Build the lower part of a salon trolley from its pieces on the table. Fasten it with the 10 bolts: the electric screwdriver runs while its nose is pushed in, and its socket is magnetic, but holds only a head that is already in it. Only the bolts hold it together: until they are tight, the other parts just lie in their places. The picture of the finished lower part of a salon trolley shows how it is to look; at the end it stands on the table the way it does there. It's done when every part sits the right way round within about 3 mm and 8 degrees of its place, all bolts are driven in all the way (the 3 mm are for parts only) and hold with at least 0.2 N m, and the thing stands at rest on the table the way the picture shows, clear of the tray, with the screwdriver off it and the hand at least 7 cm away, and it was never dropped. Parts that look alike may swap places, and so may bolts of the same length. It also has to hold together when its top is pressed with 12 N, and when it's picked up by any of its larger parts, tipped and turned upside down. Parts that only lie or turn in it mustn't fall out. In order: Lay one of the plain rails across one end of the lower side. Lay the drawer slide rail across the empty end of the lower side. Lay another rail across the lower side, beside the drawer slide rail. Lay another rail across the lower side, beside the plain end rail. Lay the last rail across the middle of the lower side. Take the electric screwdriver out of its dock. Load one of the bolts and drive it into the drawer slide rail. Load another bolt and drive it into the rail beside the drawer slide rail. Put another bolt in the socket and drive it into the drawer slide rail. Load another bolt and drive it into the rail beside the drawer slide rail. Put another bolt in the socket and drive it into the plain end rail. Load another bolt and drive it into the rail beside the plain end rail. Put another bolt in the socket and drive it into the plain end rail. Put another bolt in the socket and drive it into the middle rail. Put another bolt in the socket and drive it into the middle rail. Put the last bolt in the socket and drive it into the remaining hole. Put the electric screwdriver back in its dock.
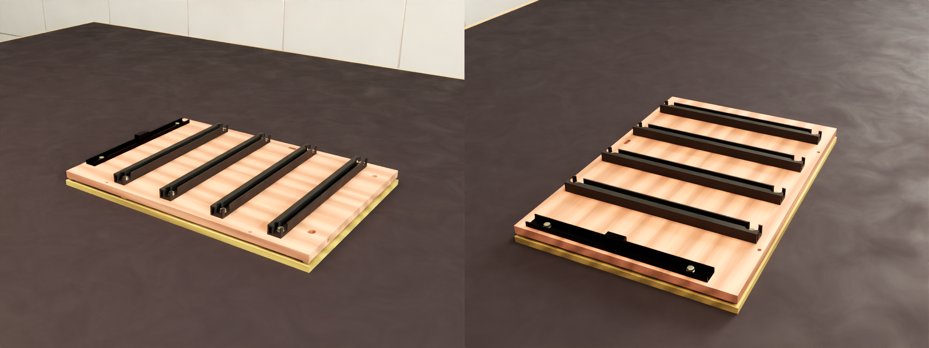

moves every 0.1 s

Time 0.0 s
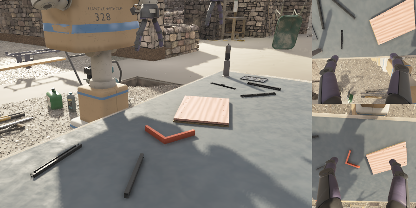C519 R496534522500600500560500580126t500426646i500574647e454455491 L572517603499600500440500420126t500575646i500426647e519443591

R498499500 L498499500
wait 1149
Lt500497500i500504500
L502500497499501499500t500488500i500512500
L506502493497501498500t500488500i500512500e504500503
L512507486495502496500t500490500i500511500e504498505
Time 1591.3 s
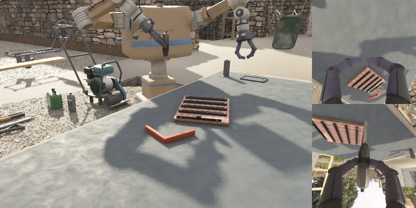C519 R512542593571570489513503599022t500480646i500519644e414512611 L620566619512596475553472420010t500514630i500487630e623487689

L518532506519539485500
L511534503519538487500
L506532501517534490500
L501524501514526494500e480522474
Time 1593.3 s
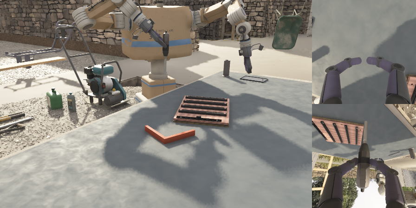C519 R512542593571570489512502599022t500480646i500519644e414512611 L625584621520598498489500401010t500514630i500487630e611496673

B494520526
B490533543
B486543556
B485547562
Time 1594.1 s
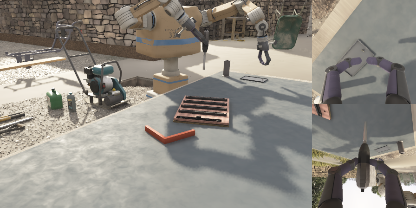C519 R565542621571570508486503599022t500480646i500519644e464512612 L667584677520598503516499401010t500514630i500487630e638496723

hold
hold
hold
hold
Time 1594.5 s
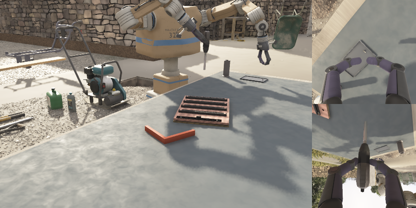C519 R565542621571570509486502599022t500480646i500519644e466512612 L667584677520598503516500401010t500514630i500487630e639496725

hold
hold
hold
hold
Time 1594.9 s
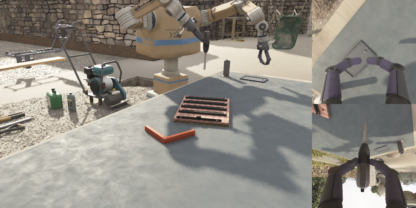C519 R565542621571570508486502599022t500480646i500519644e466512612 L667584677520598503516500401010t500514630i500487630e639496725

hold
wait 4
L499498502
L498491501
L497488501
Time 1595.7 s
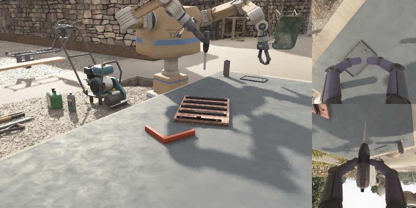C519 R565542621571570508486502599022t500480646i500519644e466512612 L666582677520598503516500401010t500514630i500487630e639495725

L498502501
L499521501
L501534502
L502538503e506530495
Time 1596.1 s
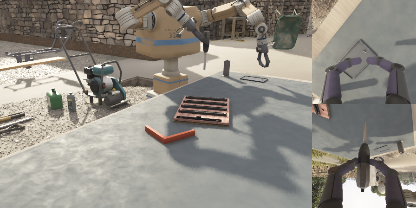C519 R565542621571570508486502599022t500480646i500519644e466512612 L666589677520598503516500401010t500514630i500487630e639500723

L501531503
L500521503
L499509503499501499500
L499502502
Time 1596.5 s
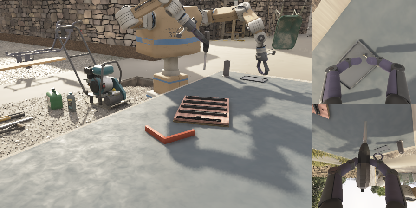C519 R565542621571570508486502599022t500480646i500519644e465512612 L667600678521598503516500401010t500514630i500487630e641507723

hold
hold
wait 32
L499500502t500501500i500499500
L499503502
